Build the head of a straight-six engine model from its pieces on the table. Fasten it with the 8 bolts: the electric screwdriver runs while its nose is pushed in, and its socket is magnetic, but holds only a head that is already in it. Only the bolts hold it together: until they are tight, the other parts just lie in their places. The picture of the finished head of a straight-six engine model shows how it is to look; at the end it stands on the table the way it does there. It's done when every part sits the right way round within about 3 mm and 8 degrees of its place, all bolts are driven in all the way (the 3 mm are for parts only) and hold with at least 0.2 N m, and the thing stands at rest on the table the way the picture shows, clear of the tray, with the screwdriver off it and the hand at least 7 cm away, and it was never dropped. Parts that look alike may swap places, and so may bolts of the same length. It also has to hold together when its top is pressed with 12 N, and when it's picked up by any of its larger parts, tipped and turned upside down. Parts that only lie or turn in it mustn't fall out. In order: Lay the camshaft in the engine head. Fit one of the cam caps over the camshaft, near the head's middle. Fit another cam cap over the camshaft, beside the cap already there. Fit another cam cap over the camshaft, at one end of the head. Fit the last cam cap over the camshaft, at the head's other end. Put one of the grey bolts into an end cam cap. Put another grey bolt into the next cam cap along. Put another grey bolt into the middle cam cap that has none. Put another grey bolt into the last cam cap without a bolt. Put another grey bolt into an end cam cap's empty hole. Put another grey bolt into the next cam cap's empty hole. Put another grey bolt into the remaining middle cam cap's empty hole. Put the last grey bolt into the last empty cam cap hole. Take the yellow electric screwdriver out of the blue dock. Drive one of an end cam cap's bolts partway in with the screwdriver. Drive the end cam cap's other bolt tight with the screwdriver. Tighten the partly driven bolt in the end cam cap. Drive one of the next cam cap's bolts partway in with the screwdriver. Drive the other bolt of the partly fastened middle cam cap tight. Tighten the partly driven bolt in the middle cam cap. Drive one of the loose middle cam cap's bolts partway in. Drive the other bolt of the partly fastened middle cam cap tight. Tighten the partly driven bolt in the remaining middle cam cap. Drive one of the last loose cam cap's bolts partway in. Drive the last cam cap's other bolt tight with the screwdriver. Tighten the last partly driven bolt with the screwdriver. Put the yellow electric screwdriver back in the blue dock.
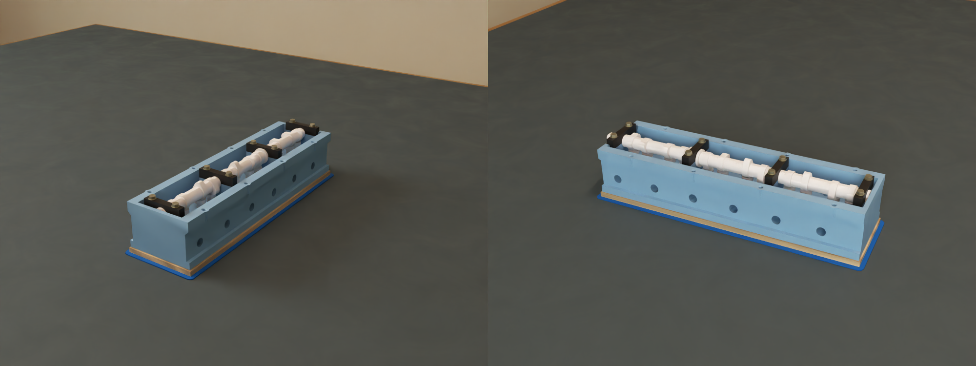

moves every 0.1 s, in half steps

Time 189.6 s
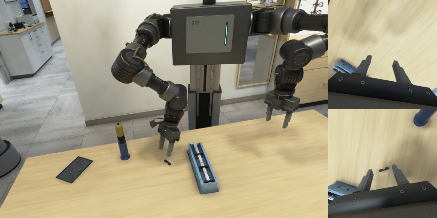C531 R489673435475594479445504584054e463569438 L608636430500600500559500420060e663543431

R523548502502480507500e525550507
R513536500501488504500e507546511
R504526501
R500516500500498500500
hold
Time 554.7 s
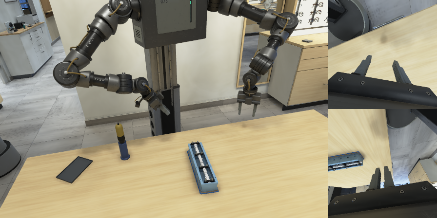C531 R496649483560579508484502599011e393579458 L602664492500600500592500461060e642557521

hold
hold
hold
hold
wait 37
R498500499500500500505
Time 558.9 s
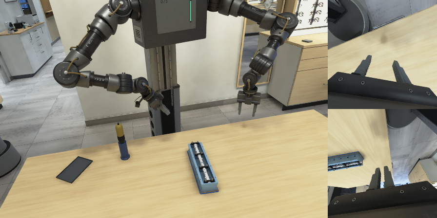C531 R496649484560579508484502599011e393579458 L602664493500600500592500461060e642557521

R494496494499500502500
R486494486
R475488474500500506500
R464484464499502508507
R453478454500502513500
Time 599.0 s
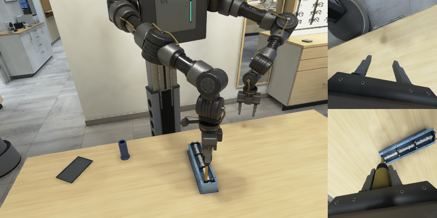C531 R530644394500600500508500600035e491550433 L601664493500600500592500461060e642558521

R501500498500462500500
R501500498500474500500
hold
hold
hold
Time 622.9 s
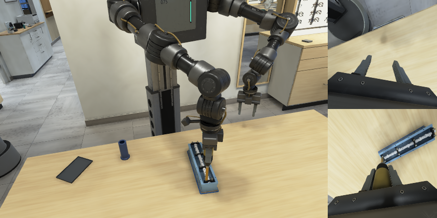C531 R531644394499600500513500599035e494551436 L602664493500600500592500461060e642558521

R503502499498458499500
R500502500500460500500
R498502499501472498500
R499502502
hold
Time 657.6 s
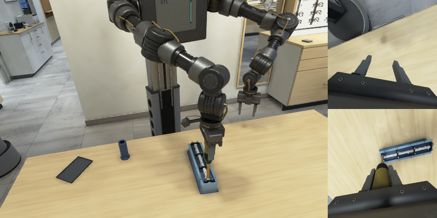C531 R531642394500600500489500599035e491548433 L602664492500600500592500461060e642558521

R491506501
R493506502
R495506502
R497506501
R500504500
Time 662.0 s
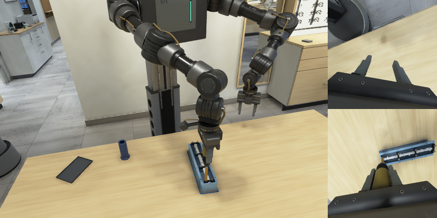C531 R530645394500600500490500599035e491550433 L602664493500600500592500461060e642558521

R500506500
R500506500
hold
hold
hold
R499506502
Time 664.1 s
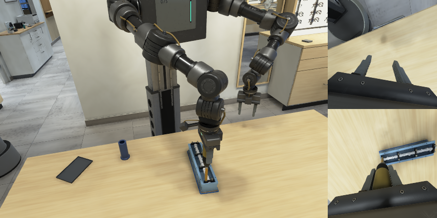C531 R530645394500600500489500599035e492551434 L602664493500600500592500461060e642558521

hold
hold
R500508500
hold
hold
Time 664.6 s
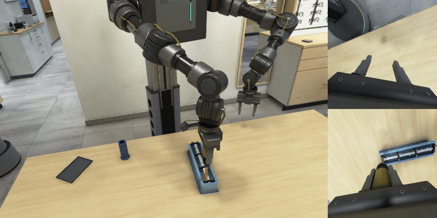C531 R530646394500600500490500599035e492551434 L602664493500600500592500461060e642558521

hold
hold
R500508500
hold
R499508502
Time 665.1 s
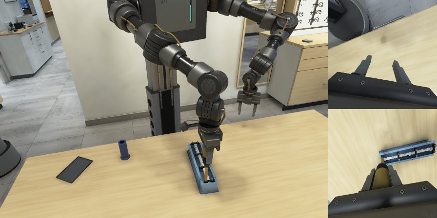C531 R530646394500600500490500599035e492551435 L602664493500600500592500461060e642558521

hold
R499504502
R500502500
R498502499
R500502500
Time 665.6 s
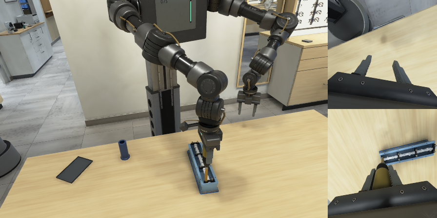C531 R530646394500600500489500599035e492551434 L602664493500600500592500461060e642558521

hold
hold
hold
hold
hold
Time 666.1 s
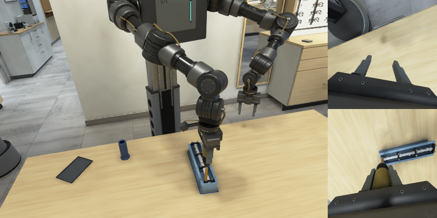C531 R530645394500600500489500599035e492551434 L602664493500600500592500461060e642558521

hold
hold
hold
hold
hold
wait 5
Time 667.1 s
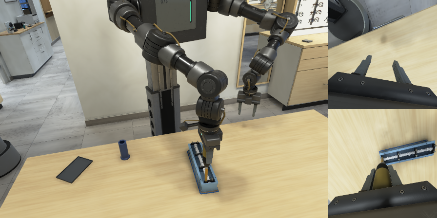C531 R530645394500600500489500599035e492551434 L602664493500600500592500461060e642558521

hold
hold
hold
hold
hold
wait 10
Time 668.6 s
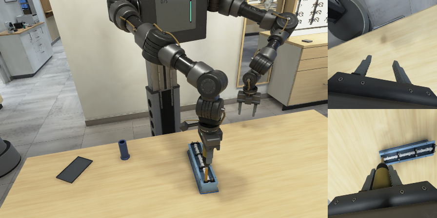C531 R530645394500600500489500599035e492551434 L602664493500600500592500461060e642558521

hold
hold
hold
hold
hold
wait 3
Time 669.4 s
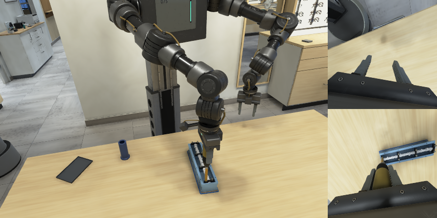C531 R530645394500600500489500599035e492551434 L602664493500600500592500461060e642558521

hold
hold
hold
hold
hold
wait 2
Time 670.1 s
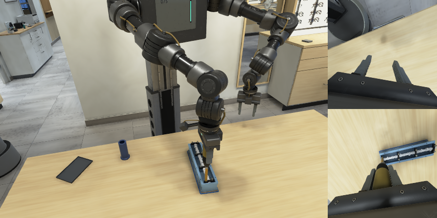C531 R530645394500600500489500599035e492551434 L602664493500600500592500461060e642558521

hold
hold
R499502502
R499500502
R500496500
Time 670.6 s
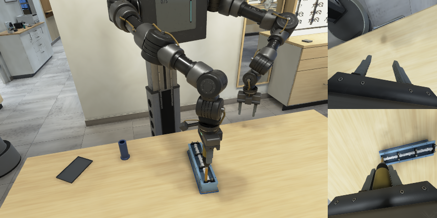C531 R530645394500600500490500599035e491550433 L602664493500600500592500461060e642558521

R500492500
R502486501
R504480499
R515478501
R525482502
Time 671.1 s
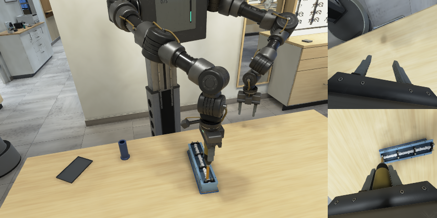C531 R532642394500600500490500599035e492549433 L601664492500600500592500461060e642557521

R531488502e553500531
R531492502e560508540
R527494501e552510539
R519496500
R511496500
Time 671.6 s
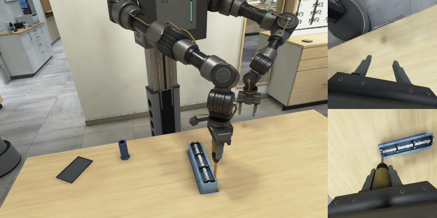C531 R539641394500600500490500599035e504550442 L602664493500600500592500461060e642557521

hold
hold
hold
R500498500
hold
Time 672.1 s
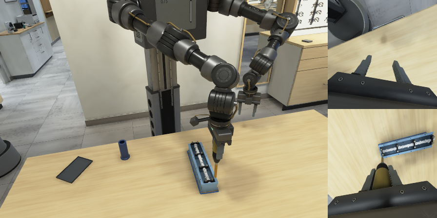C531 R539641394500600500490500599035e505550443 L602664492500600500592500461060e642557521

hold
hold
hold
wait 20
R497498501
R495500502e491494490
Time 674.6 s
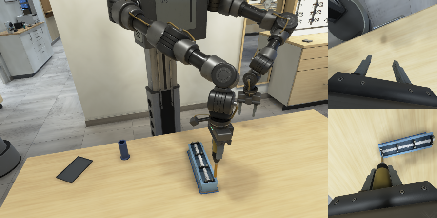C531 R539641394500600500490500599035e505550443 L602664492500600500592500461060e642557521

R495502502e484492484
R493502502e483492483
R492504504e484496486
R492506504e485498488
R494508504e488500492
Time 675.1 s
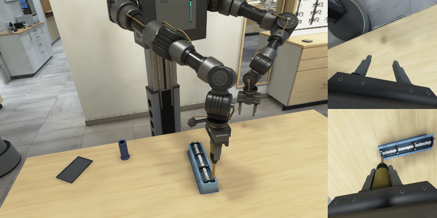C531 R537643395500600500490500599035e500549439 L602664492500600500592500461060e642557521

R495506502
R496504501
R497502501e502504501
R500502500e503504503
R500502500
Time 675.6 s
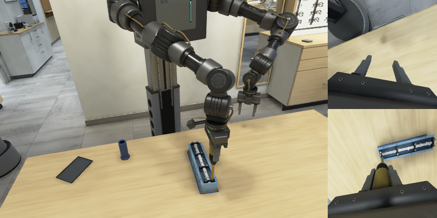C531 R536644395500600500490500599035e500550439 L602664492500600500592500461060e642558521

hold
R500500500500506500500
R500500500500520500500
R500500500500532500500
R500500500500538500500
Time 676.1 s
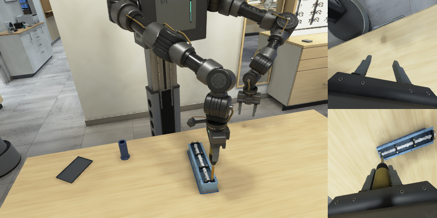C531 R536644395500600500506500600035e501551440 L602664492500600500592500461060e642558521

R500500500500540500500e508508507
R500500500499540502500e500502500
R498500499499540502500
R499500497500540500500e501500503
R499500497498536499500
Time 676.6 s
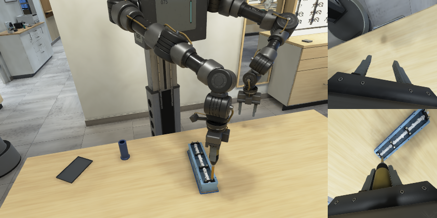C531 R537644395500600501541499591035e502552441 L602664492500600500592500461060e642558521

R500500500497520501500
R500500500500502500500
R501500498500480500500
R501500498498466499500
R501500498498460499500e488488487
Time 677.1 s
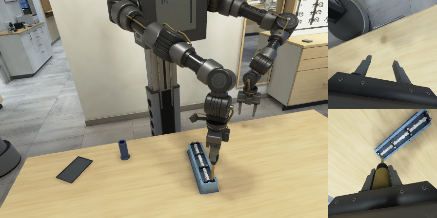C531 R537644395500600500531500595035e501551440 L602664493500600500592500461060e642558521

R499500497500460500500
R499500497500460500500
R500500500500460500500
R500498500500460500500
R499498502500466500500
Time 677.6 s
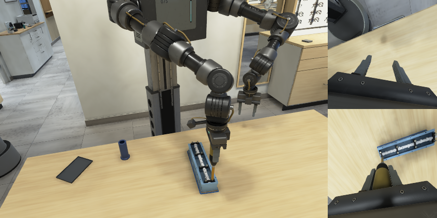C531 R537645395500600500495500600035e499549438 L602664492500600500592500461060e642558521

R499498502500480500500
hold
hold
hold
hold
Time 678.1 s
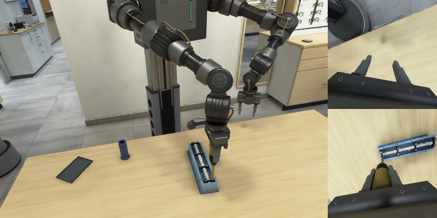C531 R537645395500600500490500599035e499549438 L602664492500600500592500461060e642557521

hold
hold
hold
hold
hold
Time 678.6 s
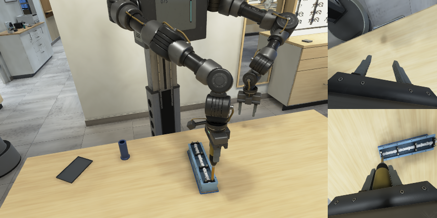C531 R537645395500600500490500599035e499549438 L602664492500600500592500461060e642557521

hold
hold
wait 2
R499500502
R499504502
hold
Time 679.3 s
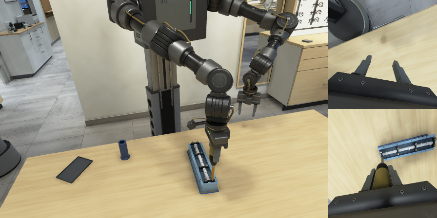C531 R537645395500600500490500599035e499549438 L602664493500600500592500461060e642557521

R499506502
R498506499
hold
R498506499
hold
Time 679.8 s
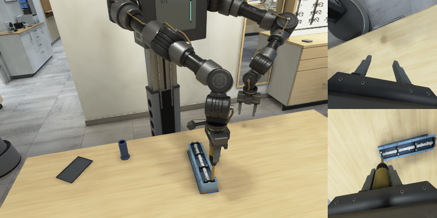C531 R537645394500600500490500599035e500550439 L602664493500600500592500461060e642557521

hold
hold
R499508502
hold
hold
hold
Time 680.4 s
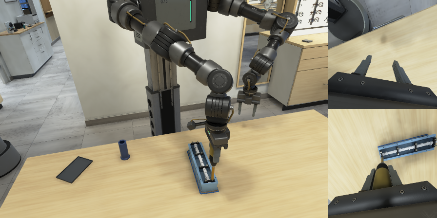C531 R537645395500600500490500599035e500550439 L602664493500600500592500461060e642557521

hold
hold
hold
hold
hold
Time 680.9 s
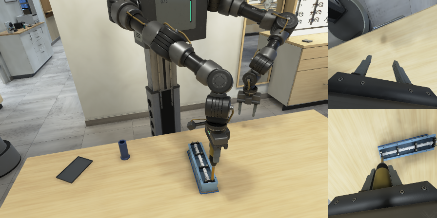C531 R537645395500600500490500599035e500550439 L602664493500600500592500461060e642557521

hold
hold
hold
hold
R497508501
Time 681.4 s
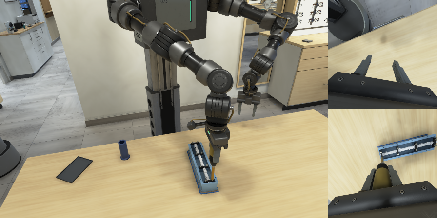C531 R537645395500600500490500599035e500550439 L602664493500600500592500461060e642557521

hold
hold
hold
hold
hold
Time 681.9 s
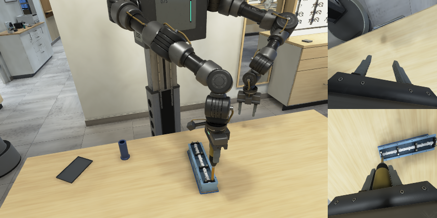C531 R537646395500600500490500599035e500550439 L602664493500600500592500461060e642557521

hold
hold
R498508499
hold
hold
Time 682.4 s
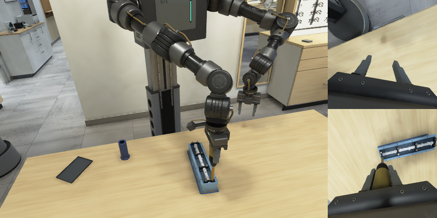C531 R536646394500600500490500599035e500550439 L602664493500600500592500461060e642557521

hold
hold
hold
hold
R499508502
